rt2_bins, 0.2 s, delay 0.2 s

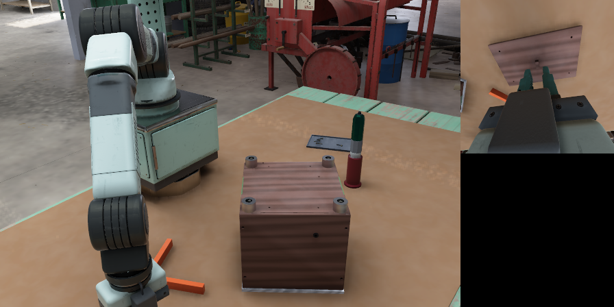R 441 -439 68, 0 0 -100, -17 -99 0, 24. Camera 890 -694 634, -61 66 -45, 75 66 -4

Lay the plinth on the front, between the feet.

0 129 128 116 128 128 128 191
